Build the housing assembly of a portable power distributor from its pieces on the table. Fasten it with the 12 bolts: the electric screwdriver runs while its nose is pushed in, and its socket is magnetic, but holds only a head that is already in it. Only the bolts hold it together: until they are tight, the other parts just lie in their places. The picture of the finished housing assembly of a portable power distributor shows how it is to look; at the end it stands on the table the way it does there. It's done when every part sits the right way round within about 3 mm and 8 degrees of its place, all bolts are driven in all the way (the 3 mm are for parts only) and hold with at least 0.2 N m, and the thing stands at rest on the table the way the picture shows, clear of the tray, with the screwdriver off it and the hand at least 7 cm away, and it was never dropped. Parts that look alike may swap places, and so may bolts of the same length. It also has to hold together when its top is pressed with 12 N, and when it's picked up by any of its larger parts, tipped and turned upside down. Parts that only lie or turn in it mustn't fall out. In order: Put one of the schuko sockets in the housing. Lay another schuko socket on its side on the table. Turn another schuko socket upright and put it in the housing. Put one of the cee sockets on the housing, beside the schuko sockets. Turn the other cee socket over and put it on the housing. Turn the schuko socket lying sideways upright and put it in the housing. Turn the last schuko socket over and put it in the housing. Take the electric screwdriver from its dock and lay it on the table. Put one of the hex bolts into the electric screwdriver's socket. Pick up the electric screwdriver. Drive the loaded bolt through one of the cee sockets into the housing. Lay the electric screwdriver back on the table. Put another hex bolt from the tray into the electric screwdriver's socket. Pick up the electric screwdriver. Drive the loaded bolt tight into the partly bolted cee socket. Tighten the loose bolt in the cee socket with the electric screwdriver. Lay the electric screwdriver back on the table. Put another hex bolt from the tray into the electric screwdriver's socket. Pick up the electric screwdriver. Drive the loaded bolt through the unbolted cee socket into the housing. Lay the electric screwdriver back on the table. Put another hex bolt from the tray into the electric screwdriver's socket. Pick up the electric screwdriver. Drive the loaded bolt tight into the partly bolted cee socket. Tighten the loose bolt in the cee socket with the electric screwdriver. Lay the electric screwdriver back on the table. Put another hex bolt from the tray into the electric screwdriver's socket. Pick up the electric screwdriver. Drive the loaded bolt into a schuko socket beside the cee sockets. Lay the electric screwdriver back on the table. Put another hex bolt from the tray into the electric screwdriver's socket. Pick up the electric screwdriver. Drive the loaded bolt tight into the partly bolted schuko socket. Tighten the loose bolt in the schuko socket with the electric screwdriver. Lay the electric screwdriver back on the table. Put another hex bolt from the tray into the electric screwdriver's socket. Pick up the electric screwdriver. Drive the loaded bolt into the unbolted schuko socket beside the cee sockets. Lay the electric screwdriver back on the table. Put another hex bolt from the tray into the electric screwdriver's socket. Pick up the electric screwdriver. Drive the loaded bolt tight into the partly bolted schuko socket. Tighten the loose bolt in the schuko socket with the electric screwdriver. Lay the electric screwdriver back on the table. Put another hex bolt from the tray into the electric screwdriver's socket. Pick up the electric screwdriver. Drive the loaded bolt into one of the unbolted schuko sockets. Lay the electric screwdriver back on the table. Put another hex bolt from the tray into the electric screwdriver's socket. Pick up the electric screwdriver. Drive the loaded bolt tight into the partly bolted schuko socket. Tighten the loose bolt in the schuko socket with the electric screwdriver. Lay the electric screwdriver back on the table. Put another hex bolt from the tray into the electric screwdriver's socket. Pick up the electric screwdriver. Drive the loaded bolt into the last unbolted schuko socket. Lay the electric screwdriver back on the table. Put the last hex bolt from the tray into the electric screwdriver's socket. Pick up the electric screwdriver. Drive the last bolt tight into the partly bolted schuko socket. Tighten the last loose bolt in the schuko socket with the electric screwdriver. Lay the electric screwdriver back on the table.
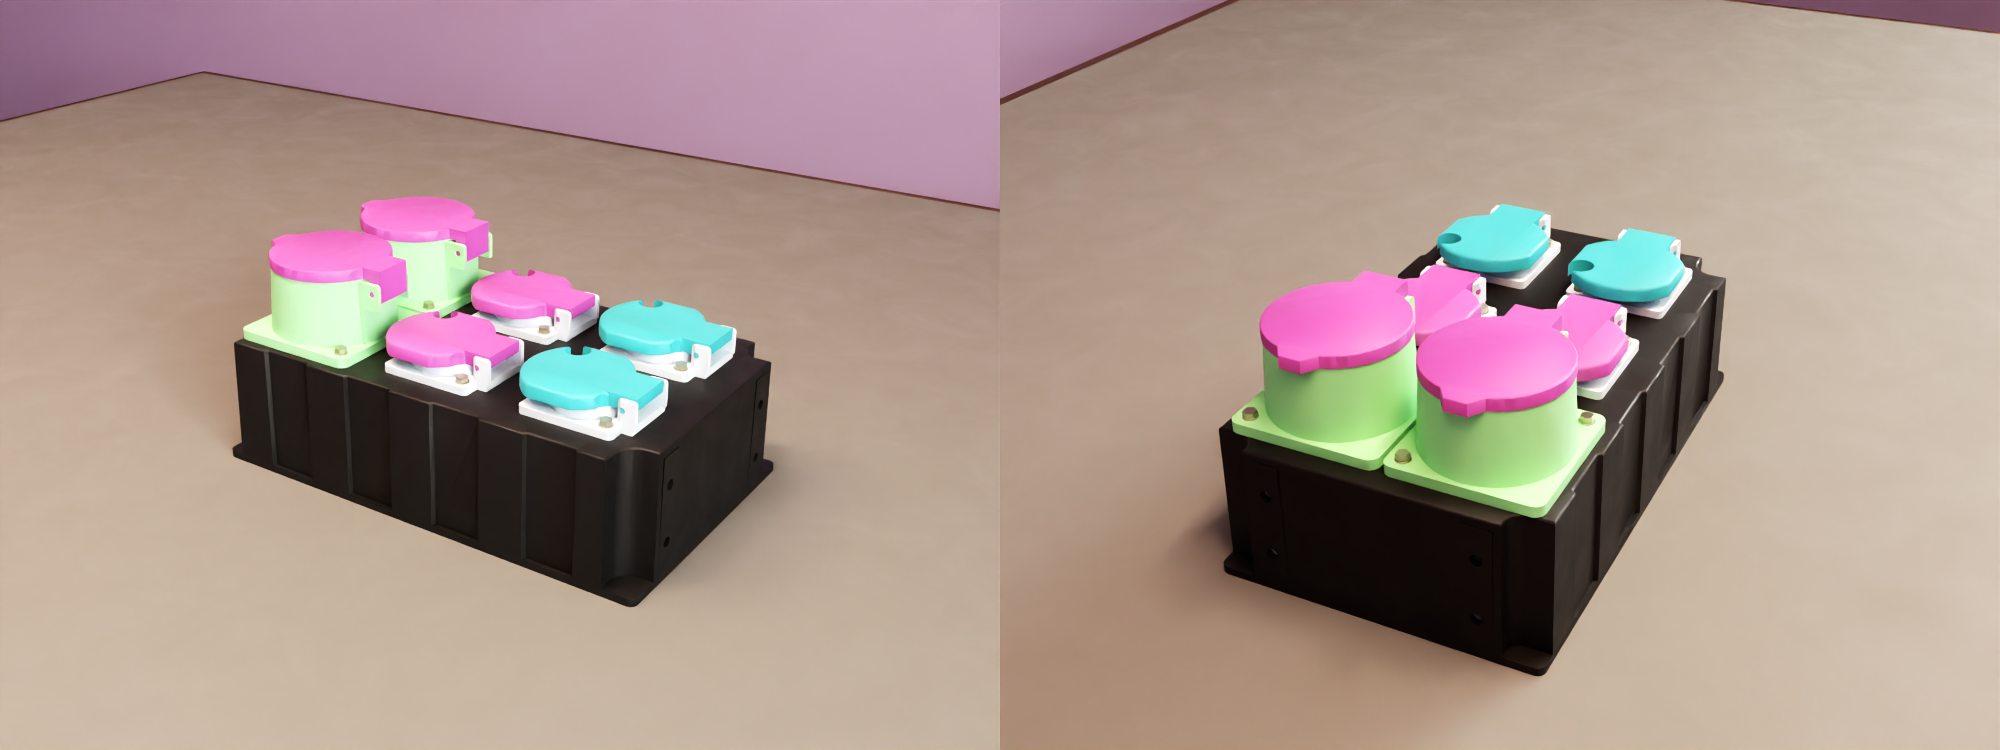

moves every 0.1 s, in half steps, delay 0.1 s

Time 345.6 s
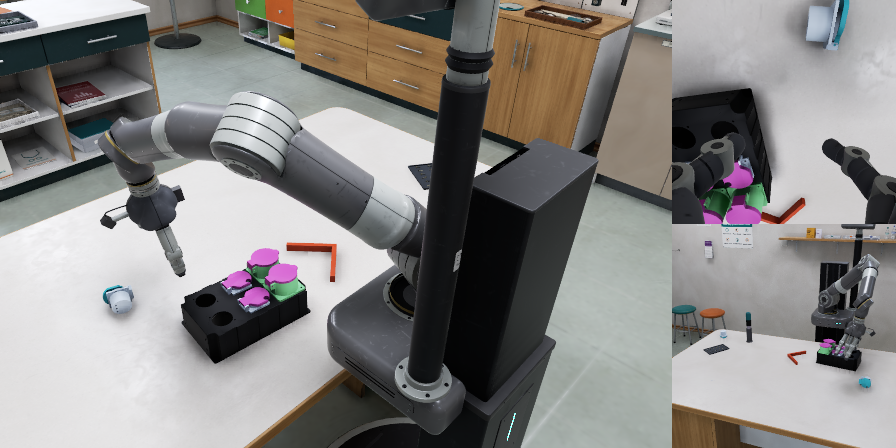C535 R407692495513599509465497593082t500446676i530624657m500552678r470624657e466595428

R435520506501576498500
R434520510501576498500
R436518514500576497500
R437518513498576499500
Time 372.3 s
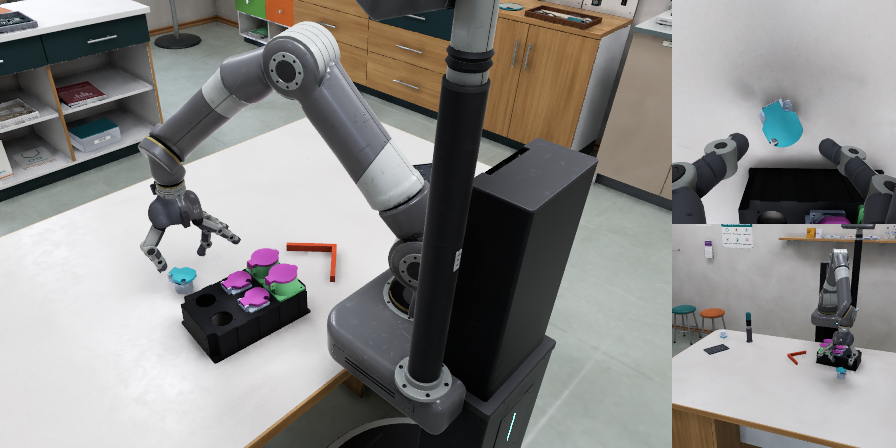C535 R411704508499600501583500555075t500450676i530625657m500548678r470624657e485577472

R500500500497512497500
R502500501498504499500
hold
hold
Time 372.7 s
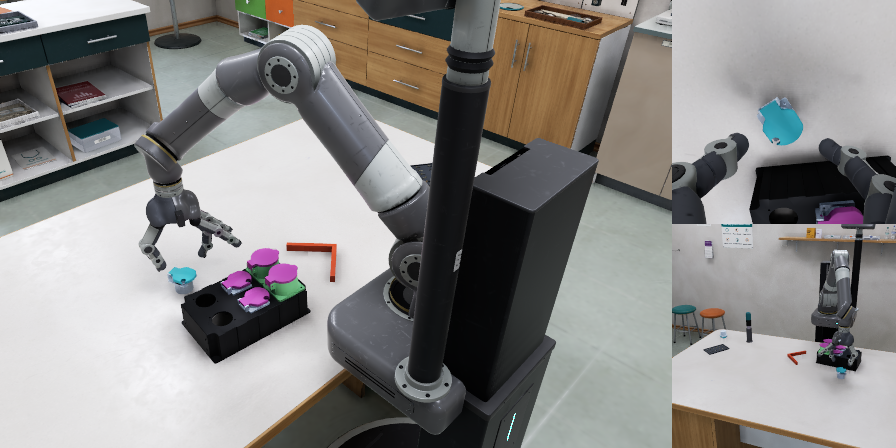C535 R411704508500600500586500550075t500450676i530625657m500548678r470624657e484578472

hold
R500500500
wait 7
R501506498
R503514500
R502526501
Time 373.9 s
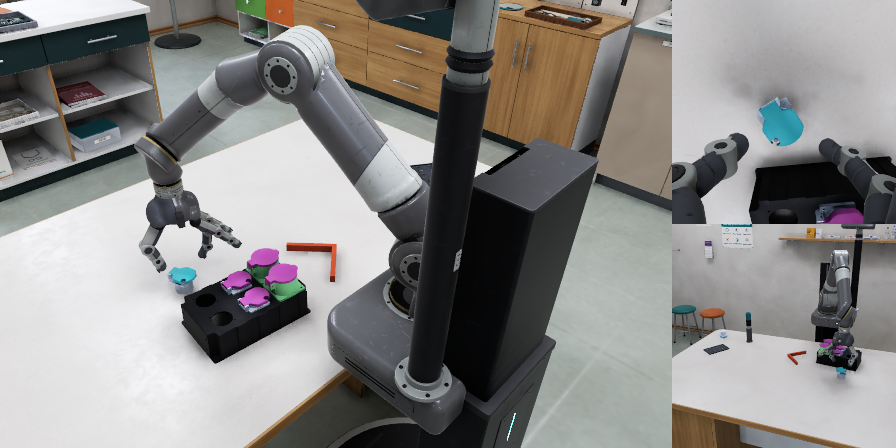C535 R411705508500600500586500550075t500450676i530625657m500548678r470624657e483578472

R497536503
R499540502
R500538500
R502528501
